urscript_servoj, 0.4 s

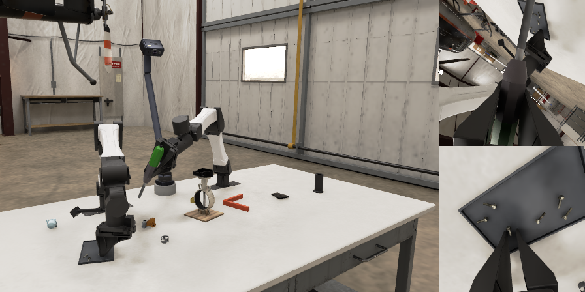R joints -18 40 75 65 89 -65, 447 -463 15, 1 1 -100, -73 68 0, 14. L joints 57 33 72 5 74 24, 344 -254 206, 26 -91 -33, 79 40 -47, 30. Camera 1438 -815 511, -77 61 -17, 62 79 2
servoj([-0.3101, 0.6938, 1.3084, 1.1367, 1.5578, -1.1311]) # right
rq_move(208) # right
servoj([0.9924, 0.5695, 1.2596, 0.0897, 1.2892, 0.4256]) # left
rq_move(152) # left

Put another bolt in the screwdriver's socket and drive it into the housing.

servoj([-0.3103, 0.6966, 1.3035, 1.1342, 1.5587, -1.1314]) # right
rq_move(255) # right
rq_move(186) # left
